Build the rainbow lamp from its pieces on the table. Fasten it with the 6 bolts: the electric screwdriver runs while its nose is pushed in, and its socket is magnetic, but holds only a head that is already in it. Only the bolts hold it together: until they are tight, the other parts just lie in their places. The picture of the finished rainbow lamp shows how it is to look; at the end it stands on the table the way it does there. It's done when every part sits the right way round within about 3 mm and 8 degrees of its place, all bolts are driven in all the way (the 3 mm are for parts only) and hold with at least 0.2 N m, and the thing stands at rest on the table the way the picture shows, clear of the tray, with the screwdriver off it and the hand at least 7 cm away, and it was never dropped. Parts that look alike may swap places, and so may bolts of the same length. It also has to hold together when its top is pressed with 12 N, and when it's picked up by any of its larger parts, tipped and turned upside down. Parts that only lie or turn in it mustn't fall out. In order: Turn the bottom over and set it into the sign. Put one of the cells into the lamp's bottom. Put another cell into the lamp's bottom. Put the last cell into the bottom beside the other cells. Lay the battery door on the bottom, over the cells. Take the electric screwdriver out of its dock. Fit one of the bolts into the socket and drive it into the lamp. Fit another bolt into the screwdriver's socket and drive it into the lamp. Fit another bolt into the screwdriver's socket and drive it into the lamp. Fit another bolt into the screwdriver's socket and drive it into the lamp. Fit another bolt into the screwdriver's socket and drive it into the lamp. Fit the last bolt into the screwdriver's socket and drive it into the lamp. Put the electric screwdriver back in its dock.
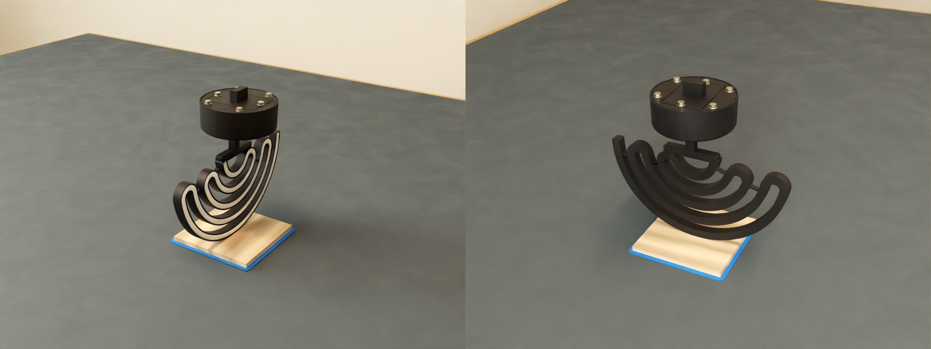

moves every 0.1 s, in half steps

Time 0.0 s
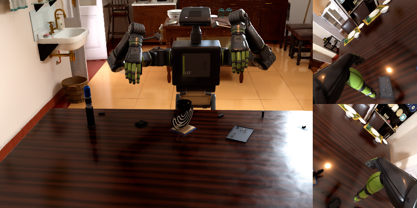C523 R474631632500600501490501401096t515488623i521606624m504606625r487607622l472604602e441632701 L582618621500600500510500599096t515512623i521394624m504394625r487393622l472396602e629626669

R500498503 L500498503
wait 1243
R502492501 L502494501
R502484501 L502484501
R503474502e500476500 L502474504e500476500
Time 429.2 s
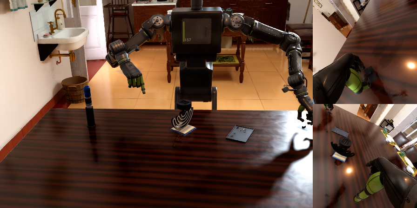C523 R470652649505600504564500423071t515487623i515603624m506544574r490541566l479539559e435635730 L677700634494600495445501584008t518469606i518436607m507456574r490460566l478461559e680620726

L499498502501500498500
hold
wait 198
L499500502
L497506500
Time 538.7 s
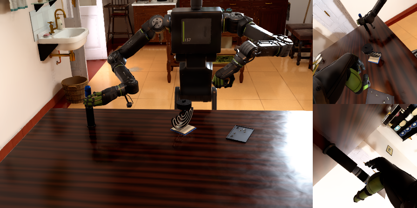C523 R409668660403505522479513403096t515487623i521604625m504607625r487606621l473602604e436641741 L573652638499600507599500511005t518468606i518439607m506456574r490460566l479461559e654614683

R483498503497500500500
R469498505496500502500
R458498507496500502500
R452496510495500504500
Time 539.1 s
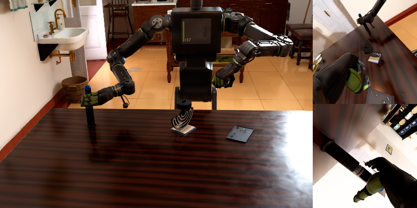C523 R402668660403504522478511403096t515487623i521604625m504607625r487607621l473602604e434639743 L573652638499600507599500511005t518468606i518439607m506456574r490460566l479461559e654614683

R454496510
R462498510496500502500
R470498508
R478498507
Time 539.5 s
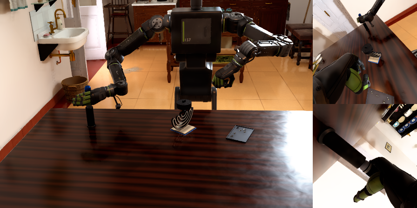C523 R393668662403503522478508403096t515487623i521604625m504607625r487607621l473602604e432637745 L573652638499600507599500511005t518468606i518439607m506456574r490460566l479461559e654614683

R487496505
R494496505
hold
hold
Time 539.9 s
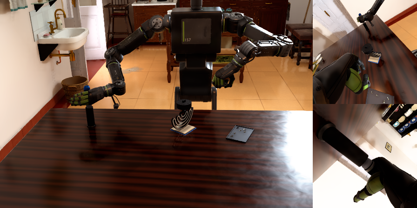C523 R391668663403503522478508403096t515487623i521604625m504607625r487607621l473602604e432636746 L573652638499600507599500511005t518468606i518439607m506456574r490460566l479461559e654614683

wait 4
Rt502504501i500493502m500497500
Rt507519504i500461498m500475498r500489502l499500500
Rt514545500i500438474m501443478r501452493l501476506
Rt514562488i500446443m501438450r502433465l505444493
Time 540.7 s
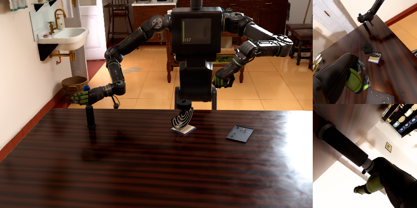C523 R391668663403503522478508403026t525516626i520551614m505565615r488576621l473588609e432636746 L573652638499600507599500511005t518468606i518439607m506456574r490460566l479461559e654614683

Rt512553481i500477442m501460447r503445441l507436464
Rt506536479i500500464m500488464r502476448l504462446
Rt503514489i500504490m500499483r501497473l501489460
R502498501t500509492i500504491m500501488r500501490l498503482
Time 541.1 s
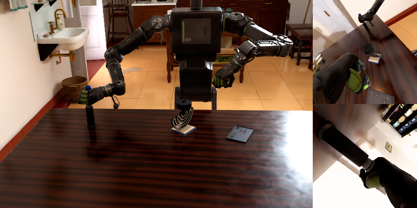C523 R391668663403503522478508403000t533558608i520537572m505538573r490535571l478534569e432636746 L573652638499600507599500511005t518468606i518439607m506456574r490460566l479461559e654614683

Ri500505491m500502488r500502489l500504486
Rt501506496m501503488r500503488l500504485
R502494501t501502499i500506490m501504488r500503487l500505484
R503486502t501502498i500507489m501505488r500504487l500506483
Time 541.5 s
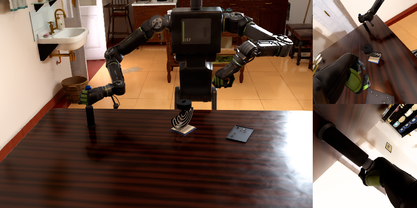C523 R391668663403503522478508403000t534561605i520537571m505537572r490534569l478533567e432636746 L573652638499600507599500511005t518468606i518439607m506456574r490460566l479461559e654614683

R503472502t500503497i501508488m500506487r500505486l500508482
R503456502r500506485
R502442501i501509488m500507486r500507485l500508482
R500430503m500508486r500507484
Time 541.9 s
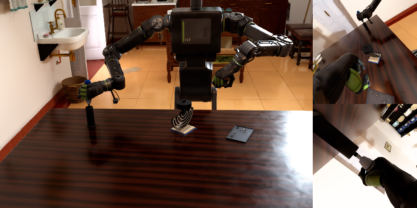C523 R391658663402503522478508403000t534562603i520536570m505537571r491533568l479532567e429632747 L573652638499600507599500511005t518468606i518439607m506456574r490460566l479461559e654614683

R500426503m501508485l500508482
R503424502e482462502
R503424502l500508481
R503426502i501509488m500508485r500507484
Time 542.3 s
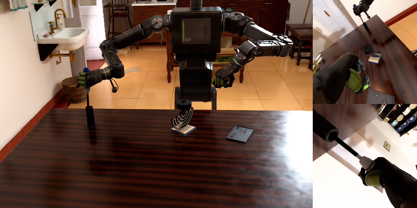C523 R391642663402502522478508403000t534562603i520536570m506536571r491533568l479532566e425624748 L573652638499600507599500511005t518468606i518439607m506456574r490460566l479461559e654614683

R503436502l500508480
R502452501m500508484r499507483
R502470501
Rr499508483
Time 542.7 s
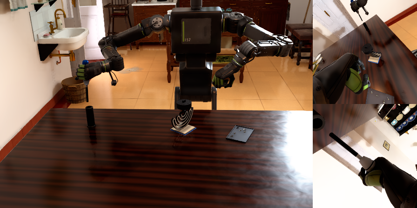C523 R391634663402503522478508403000t535562603i520536570m506536570r491532567l479531565e424620748 L573652638499600507599500511005t518468606i518439607m506456574r490460566l479461559e654614683

Ri500509488r500508483l500508480 L502498501
Rr500508482
hold
Rl500509480
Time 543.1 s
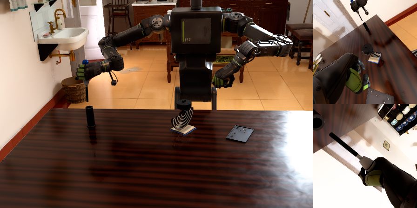C523 R391634663402502522478508403000t535562603i520536569m506535570r491532566l479530565e424620748 L573652638499600507599500511005t518468606i518439607m506456574r490460566l479461559e654614683

Rl500509479
hold
hold
Ri501509489
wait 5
Rr500508482
hold
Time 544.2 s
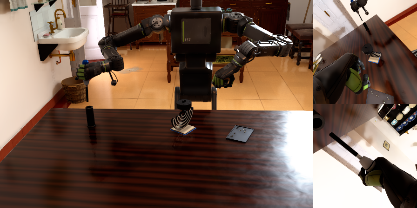C523 R391634663402502522478508403000t535561603i520536569m506535570r491531566l479530564e424620748 L573652638499600507599500511005t518468606i518439607m506456574r490460566l479461559e654614683

Ri500510490
Rt500502499
hold
hold
hold
Rr499508482l500509480
hold
hold
Ri501510490
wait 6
R502496501500500497500
Rl499509480
hold
Rr500508482
hold
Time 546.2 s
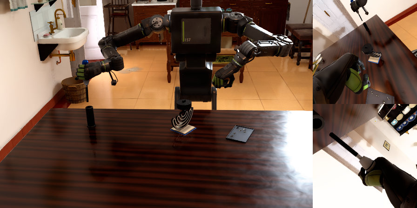C523 R391634663402503522478508403000t535561603i520536569m505535570r491531566l479530564e424620748 L573652638499600507599500511005t518468606i518439607m506456574r490460566l479461559e654614683

Rm499509485
hold
hold
hold
Rm500509485
hold
Rr500509483
hold
hold
hold
hold
hold
Ri501510491
hold
hold
hold
Rm501509485
hold
hold
hold
Rr499508483
Ri500510490
hold
Rm500509486
hold
hold
hold
hold
hold
Rm499509486
hold
hold
hold
hold
Ri501510491
Rm500509486
hold
hold
hold
hold
Rr500509483
Rm501509486
hold
hold
hold
hold
Ri501510490
hold
Rm500509486
hold
hold
hold
hold
hold
hold
Rm499509486
hold
hold
hold
hold
hold
hold
Rm500509486
Rr499509484
hold
Ri500510490l500509480
hold
hold
hold
hold
Rl499509480
hold
Rm501509486
Rr499508483
hold
hold
hold
Ri501510490
Rr500509483
Rm500509486
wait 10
Rm499509486
hold
hold
hold
Rl500509480
hold
Rm500509486
hold
hold
hold
hold
hold
Ri501510491l499509480
hold
Rm501509486
hold
Rr499508483
hold
hold
hold
hold
Ri501510490m500509486
hold
hold
hold
hold
hold
hold
hold
Rm499509486
hold
Rr500508483
hold
hold
hold
hold
Rm500509486
hold
hold
hold
hold
hold
hold
hold
Rm501509486
hold
Rl500509480
hold
hold
hold
hold
Ri500510490m500509486
hold
hold
Rl499509480
hold
Rm499509486r499508482
hold
hold
Ri501510490
hold
hold
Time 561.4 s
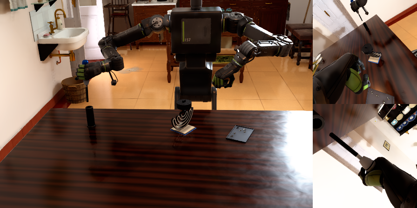C523 R391634663402503522478508403000t535562603i520536569m505535570r491531566l479530564e424620748 L573652638499600507599500511005t518468606i518439607m506456574r490460566l479461559e654614683

R501494498
R500494478m500510486
R498496457r500509483
R499498446
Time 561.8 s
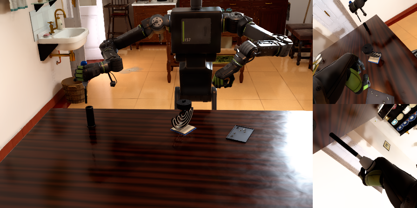C523 R390634656403503522478508403000t535562603i520536569m505535570r491531566l479530564e426624744 L573652638499600507599500511005t518468606i518439607m506456574r490460566l479461559e654614683

R499496446
R500496461
R502496477500498500500m501509486
R501494491
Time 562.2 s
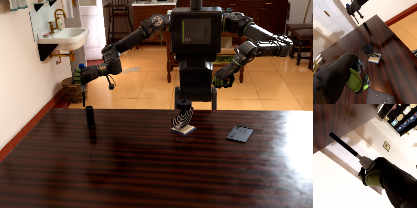C523 R390634648402503522478508403000t535562603i520536569m506535570r491531566l479530564e430628735 L573652638499600507599500511005t518468606i518439607m506456574r490460566l479461559e654614683

hold
R500496503
hold
hold
hold
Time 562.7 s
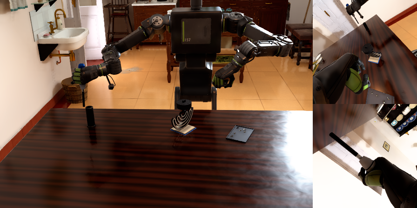C523 R389634648402503522479508403000t535562603i520536569m506535570r491531566l479530564e430628735 L573652638499600507599500511005t518468606i518439607m506456574r490460566l479461559e654614683

B503505500
Rm500509486 B510516500
B517530500
R515492493 B523540500
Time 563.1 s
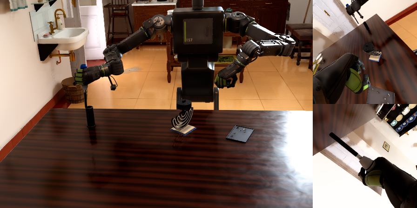C523 R394635644402503522479508403000t535562603i520536569m506535570r491531566l479530564e436628730 L578651634499600507599500511005t518468606i518439607m506456574r490460566l479461559e660614678

B526543500
B524541500
B519532500
Rm499509486 B511519500
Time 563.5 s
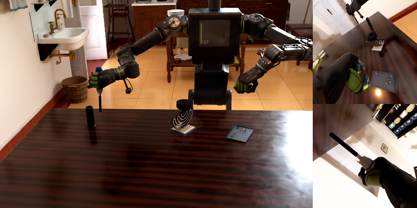C523 R414634630402502522479509403000t535562603i520536569m506535570r491531566l479530564e452628718 L597653620498600508599501511005t518468606i518439607m506456574r490460566l479461559e677614666

hold
hold
hold
hold
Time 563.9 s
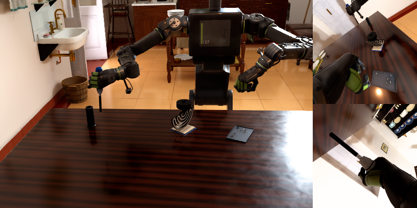C523 R412634631402503522478508403000t535562603i520536569m505535570r491531566l479530564e453628718 L596651622499600507599500511005t518468606i518439607m506456574r490460566l479461559e678614665

hold
hold
hold
Rm500509486
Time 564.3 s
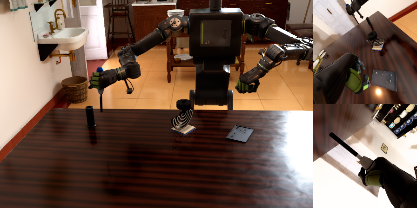C523 R414634630402503522479508403000t535562603i520536569m505535570r491531566l479530564e454628717 L597652620499600507599500511005t518468606i518439607m506456574r490460566l479461559e678614665

hold
Ri501510491
hold
R504496501
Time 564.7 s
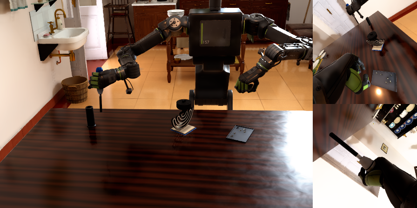C523 R413634630402503522479508403000t535562603i520536570m505535570r491531566l479530564e454628718 L597652621499600507599500511005t518468606i518439607m506456574r490460566l479461559e678614665

R504504501r499509483 L503506502
R503516502e501522498 L502518504e498522499
R502524504m501509486e500532497 L500526503
R502518504 L502522504
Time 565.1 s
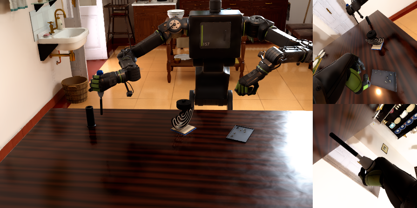C523 R414639630402503522479509403000t535562603i520536570m505535570r491531566l479530564e454632718 L597656621499600507599500511005t518468606i518439607m506456574r490460566l479461559e678618665

hold
Ri501510490
hold
L502500501
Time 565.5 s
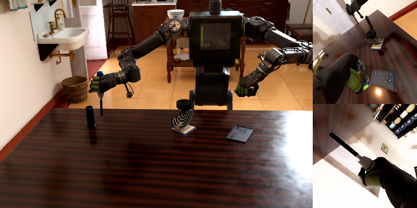C523 R414639630402503522479508403000t535562603i520536569m506535570r491531566l479530564e454633718 L597657621499600507599500511005t518468606i518439607m506456574r490460566l479461559e678619666

hold
Rm500509486
hold
hold
Rr499509484
hold
hold
Rm499509486
hold
hold
hold
hold
hold
Rm500509486r500509484
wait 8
Rm501509486
hold
hold
hold
hold
hold
Rm500509486
hold
hold
hold
hold
Rr499509483
Rm499509486
hold
hold
hold
hold
hold
Rl500509480
Rm500509486
hold
hold
hold
hold
Rl499509480
hold
hold
hold
Rm501509486
hold
hold
hold
R507496500498498496500 L498500499497502500500
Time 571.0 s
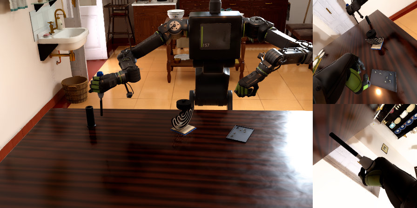C523 R414639630402503522479508403000t535562603i520536569m506535570r491531566l479530564e454633718 L597657621499600507599500511005t518468606i518439607m506456574r490460566l479461559e678619666

R528498495498494489500 L485508490491508503500
R550500491497490481500m500509486 L469520481482512505500t500495500i501505500
R565504487495488472500 L459526471477516506500
R574504485494486467500 L452530467471520507500
